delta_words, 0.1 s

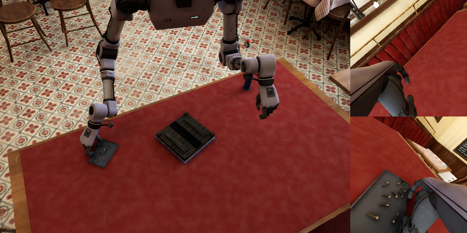R -416 1203 772, 0 100 0, -52 0 -86, 24, tips 14 19 108, 23 73 109, 5 43 74, -11 40 66, -27 38 59. L 381 935 791, -1 100 0, -19 0 98, 16, tips 15 -25 108, 23 -68 109, 5 -43 74, -11 -40 66, -27 -37 59. Base. Camera 1205, 0 77 64, 100 0 0

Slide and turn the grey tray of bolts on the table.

R right 7 down 2 near 2 tipaway 0 open 1t506499501i500500501m500500500r500500500l500500499 L right 2 up 1 near 1 tipaway 0 open 1t500500500i500500500m500500500r500500500l500500500 B500500500
